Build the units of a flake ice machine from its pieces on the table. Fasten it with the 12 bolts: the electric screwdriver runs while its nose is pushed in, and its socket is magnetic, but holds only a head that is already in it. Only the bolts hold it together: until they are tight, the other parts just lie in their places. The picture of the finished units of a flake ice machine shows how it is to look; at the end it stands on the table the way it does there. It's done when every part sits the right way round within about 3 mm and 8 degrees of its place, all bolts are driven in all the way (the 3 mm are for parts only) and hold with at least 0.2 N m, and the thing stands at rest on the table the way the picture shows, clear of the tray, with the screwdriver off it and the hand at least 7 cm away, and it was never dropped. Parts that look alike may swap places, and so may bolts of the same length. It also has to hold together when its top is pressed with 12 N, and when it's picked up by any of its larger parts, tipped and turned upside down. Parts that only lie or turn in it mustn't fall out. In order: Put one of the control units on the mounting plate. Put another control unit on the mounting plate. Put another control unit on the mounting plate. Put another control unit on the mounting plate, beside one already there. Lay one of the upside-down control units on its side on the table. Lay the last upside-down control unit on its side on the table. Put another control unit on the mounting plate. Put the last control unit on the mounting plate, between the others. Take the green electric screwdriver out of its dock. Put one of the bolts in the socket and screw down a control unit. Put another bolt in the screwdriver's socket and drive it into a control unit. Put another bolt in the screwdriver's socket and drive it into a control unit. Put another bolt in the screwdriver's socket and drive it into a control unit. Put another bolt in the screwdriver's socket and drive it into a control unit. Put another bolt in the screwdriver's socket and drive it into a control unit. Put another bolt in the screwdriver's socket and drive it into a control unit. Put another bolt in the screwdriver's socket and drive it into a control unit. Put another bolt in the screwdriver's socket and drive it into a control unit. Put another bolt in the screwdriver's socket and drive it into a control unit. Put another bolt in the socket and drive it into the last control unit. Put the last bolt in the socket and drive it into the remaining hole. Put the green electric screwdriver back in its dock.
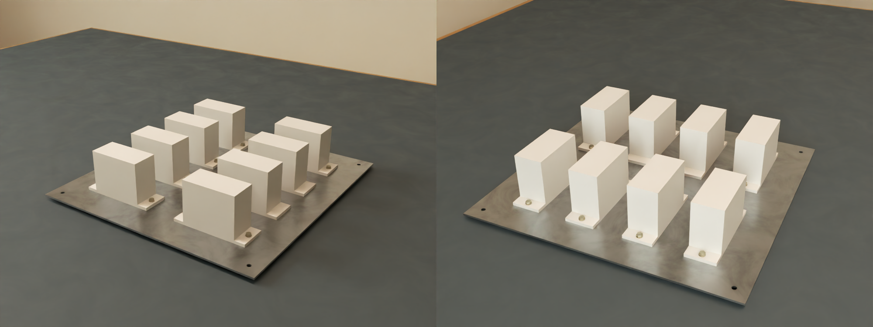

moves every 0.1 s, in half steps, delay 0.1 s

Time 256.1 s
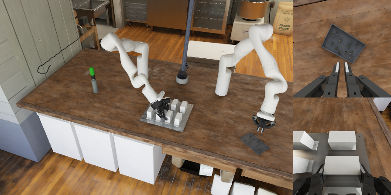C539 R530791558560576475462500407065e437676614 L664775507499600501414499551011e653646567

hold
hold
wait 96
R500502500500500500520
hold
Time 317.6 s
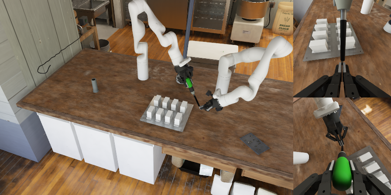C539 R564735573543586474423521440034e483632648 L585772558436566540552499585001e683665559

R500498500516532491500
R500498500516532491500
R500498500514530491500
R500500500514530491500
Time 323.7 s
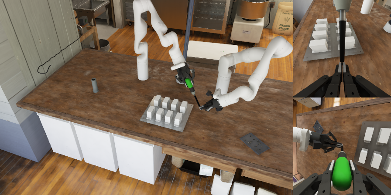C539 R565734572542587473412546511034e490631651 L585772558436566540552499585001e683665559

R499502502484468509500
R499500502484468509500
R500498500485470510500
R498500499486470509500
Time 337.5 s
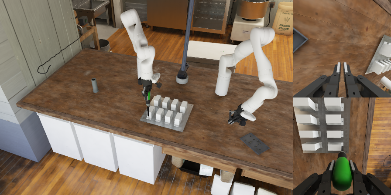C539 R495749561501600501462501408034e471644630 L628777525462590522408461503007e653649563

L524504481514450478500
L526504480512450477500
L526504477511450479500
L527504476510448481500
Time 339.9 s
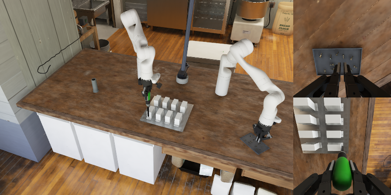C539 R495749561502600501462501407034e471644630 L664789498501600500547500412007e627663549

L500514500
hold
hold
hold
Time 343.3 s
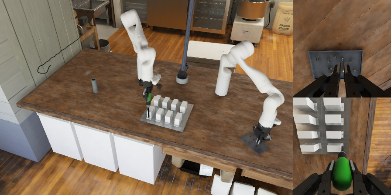C539 R496752561501600501462501407034e471645629 L664791498501600499547499411007e627664549

R502502501
R500500500
R499500502
R497500501
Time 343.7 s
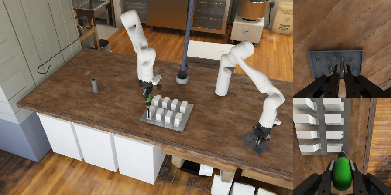C539 R496752562501600501462501407034e471645629 L664791498501600499547499411007e627664549

R498502499
R499502497
R499502497
R501502498
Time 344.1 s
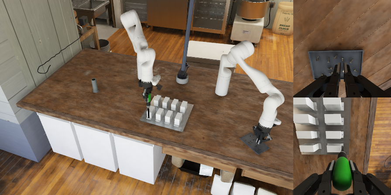C539 R495753561502600501462502407034e471645628 L664791498501600499547499411007e627664549

R503502499
hold
R504502502
hold
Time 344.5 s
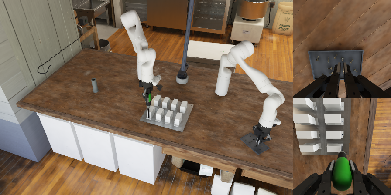C539 R496753561501600501462501408034e471645628 L664791498501600499547499411007e627664549

R501500503
R498500504
R496500503
R496500500
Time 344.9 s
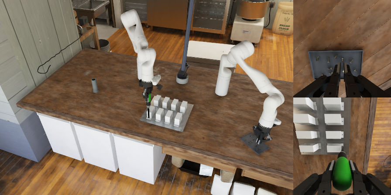C539 R495753562502600500462501407034e471645629 L664791498501600499547499411007e627664549

R497500496
R498500495
R500500496
R502500496
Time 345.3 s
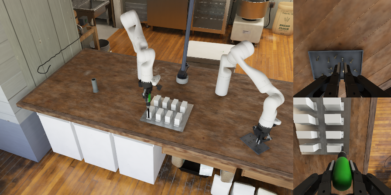C539 R495753561502600501462502408034e470646628 L664791498501600499547499411007e627664549

R504500497
R504500500
R505500503
R503500506
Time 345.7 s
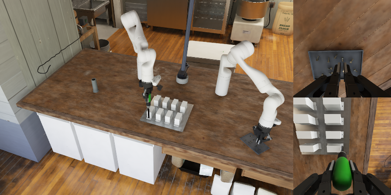C539 R496753561501600501462501408034e471645628 L664791498501600499547499411007e627664549

R500500504
R497500501
R497500496
hold
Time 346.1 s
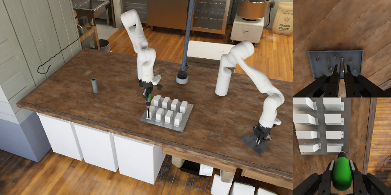C539 R496753561501600501462501407034e471645628 L664791498501600499547499411007e627664549

hold
hold
hold
Re520492506
hold
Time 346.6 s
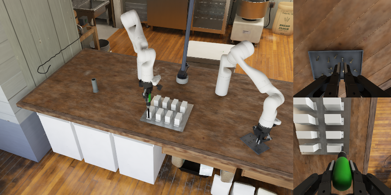C539 R495753561502600501462501408034e472645629 L664791498501600499547499411007e627664549

hold
hold
hold
hold
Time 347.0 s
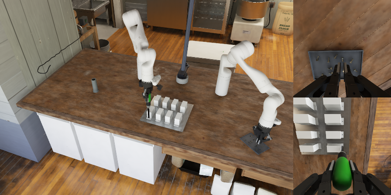C539 R496753561501600501462501407034e473644629 L664791498501600499547499411007e627664549

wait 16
R500502500
R500506500
hold
hold
hold
hold
hold
R499508502
hold
R500508500
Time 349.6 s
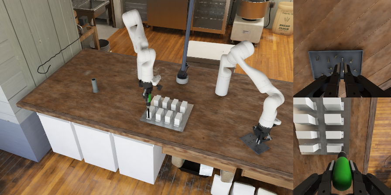C539 R496753561501600501462501407034e473644629 L664791498501600499547499411007e627664549

R500510500
hold
hold
R500510500
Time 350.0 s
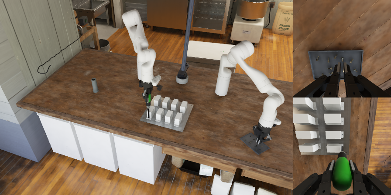C539 R496753561501600501462501407034e473644629 L664791498501600499547499411007e627664549

hold
R500512500
hold
hold
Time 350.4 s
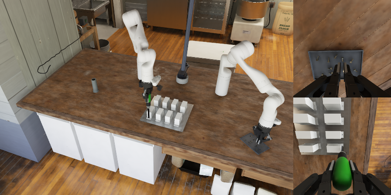C539 R496753561501600501462501407034e473645629 L664791498501600499547499411007e627664549

hold
R500512500
hold
hold
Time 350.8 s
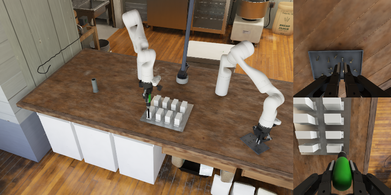C539 R496754561501600501462502407034e473645628 L664791498501600499547499411007e627664549

hold
R499512502
hold
hold
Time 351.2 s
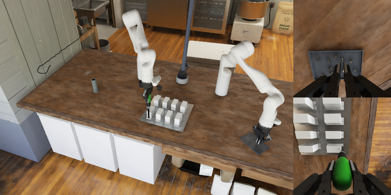C539 R496754561501600501462501407034e473645629 L664791498501600499547499411007e627664549

hold
hold
R500512500
hold
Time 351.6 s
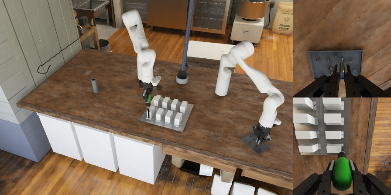C539 R496754561501600501462501407034e473645628 L664791498501600499547499411007e627664549

hold
hold
R499512502
hold
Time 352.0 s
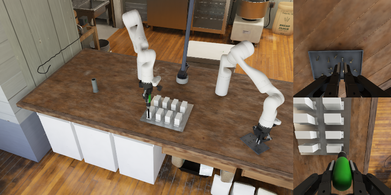C539 R496754561501600501462501407034e473645628 L664791498501600499547499411007e627664549

hold
R500512500
hold
hold
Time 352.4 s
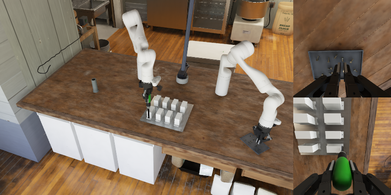C539 R496754561501600501462501407034e473645628 L664791498501600499547499411007e627664549

hold
hold
R499512502
hold
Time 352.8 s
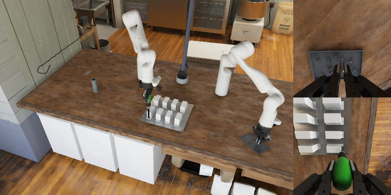C539 R496754561501600501462501407034e473645628 L664791498501600499547499411007e627664549

hold
hold
R500512500 L500502500
L499506497
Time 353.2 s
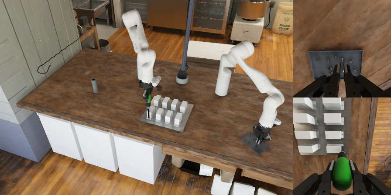C539 R496754561501600501462501407034e473645628 L664791498501600499547499411007e627664549

L501510498
L501510498
R499512502 L503510499
L501512498
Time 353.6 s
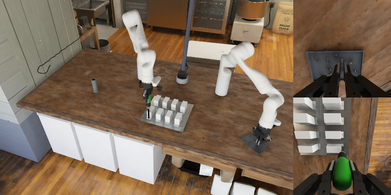C539 R496755561501600501462501407034e473645628 L664792497501600499547499411007e627665548

L503512499
L501510498
R500512500 L501506498
L500504500
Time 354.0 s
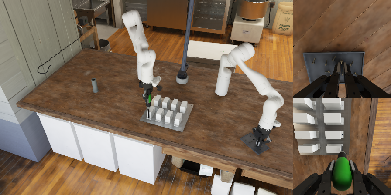C539 R496755561501600501462501407034e473645628 L664795497501600499547499411007e627667547

hold
hold
L499504502500500500495
R499512502
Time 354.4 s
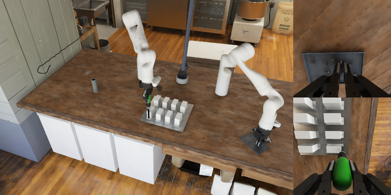C539 R496755561501600501462501407034e473645628 L664795497501600499546499411007e627666547

hold
hold
hold
hold
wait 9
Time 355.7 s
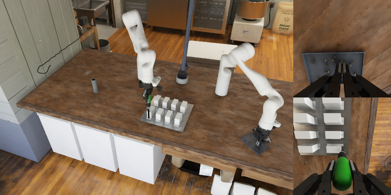C539 R496755561501600501462501407034e473645628 L664795497501600499546499411001e627666547

hold
hold
hold
hold
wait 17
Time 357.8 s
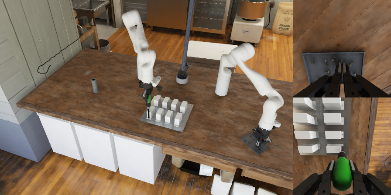C539 R496755561501600501462501407034e473645628 L664795497501600499546499411001e627666547

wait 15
L501502503
R500498500 L499488502
R500482500 L497472505
R500458500 L482454513499506502500
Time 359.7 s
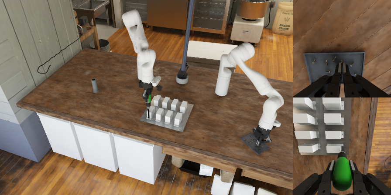C539 R496754561501600501462501407034e473645629 L664792498501600499547499411001e627665548

R498430499 L465450527501516503500
R501414498 L454462535503532506500e486462535
R504426505 L453478536504548509500
R525440509498500499500 L462492534505556512500
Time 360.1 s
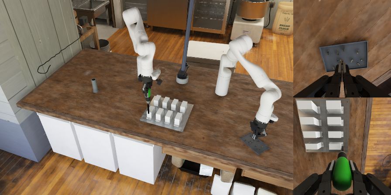C539 R496739562502600501462501408034e474641633 L656785504496600501527502404001e625657555

R548456516497500496500 L465494527502558513500
R575474526493500487500 L472496523502556513500
R588482531488500480500 L472496523501556514500
R594484532484500475500 L474492520500556513500
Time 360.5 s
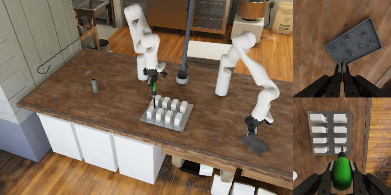C539 R509733566510599496462500408034e476637640 L649784509489599506485504401001e631654557

R599484532483500473500 L472494519499556515500
R599482530482500470500 L472494519498556517500
R599482530482500470500 L475494521498554517500
R600484528482500470500 L473494522496554516500
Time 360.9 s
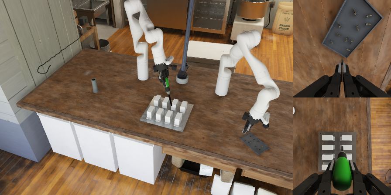C539 R530730573529594483462495408034e476631652 L643782513481598510447499415001e637652559

R603486528483500473500 L473496522495554518500
R601494520487500477500 L474496523492554519500
R594500511491500484500 L475494521492552519500
R578512498 L473494522492552519500
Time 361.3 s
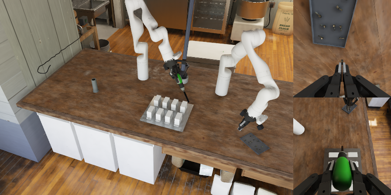C539 R551730577543587475461493408034e478629656 L638782517474595515419487443001e643651560

R563518488 L474492523492552519500
R541518483 L474494523491552520500
R525514486 L475494521489552521500
R514506491 L476496519488552523500
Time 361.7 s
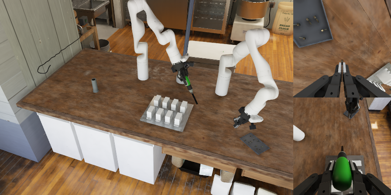C539 R561733574544586475461493408034e482631650 L632780521468593519407472478001e649650561

L474496520488552523500
L474496520486552522500
L474496523485550524500
L475496521485548524500
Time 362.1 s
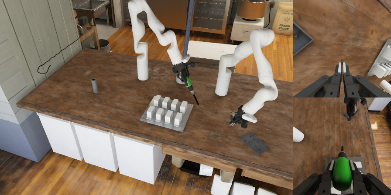C539 R561734574544586474461493408034e482632649 L627779526461589524411457517001e656651562

L473496522484548526500
L472494519482550525500
L475494521480550525500
L474494520480548525500
